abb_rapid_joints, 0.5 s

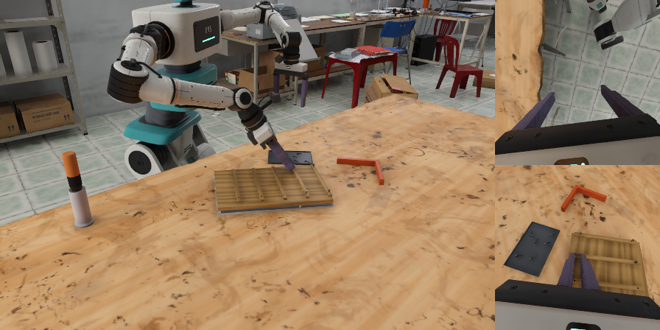R joints 77 68 -98 116 -124 43 35, 512 -243 44, 52 26 -81, 44 -90 0, 15. L joints 102 67 -115 121 -93 76 -50, 376 299 62, 0 1 -100, -97 23 0, 116. Torso joints 307. Base. Camera 751 -1279 580, -30 84 -45, 94 34 0
T_ROB_R: MoveAbsJ [76.7,68.0,-97.5,116.5,-123.7,43.1,35.3], vmax, fine, tool0;
T_ROB_R: g_MoveTo 15.0;
T_ROB_L: MoveAbsJ [102.4,67.3,-114.6,121.4,-93.2,76.4,-50.0], vmax, fine, tool0;
T_ROB_L: g_MoveTo 115.8;
Set_torso [306.9];
Set_base [0.0,0.0,0.0];

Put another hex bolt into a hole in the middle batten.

T_ROB_R: MoveAbsJ [81.6,66.5,-96.4,121.6,-123.6,51.4,43.4], vmax, fine, tool0;
T_ROB_R: g_MoveTo 18.0;
T_ROB_L: MoveAbsJ [102.4,67.3,-114.6,121.4,-93.1,76.5,-50.0], vmax, fine, tool0;
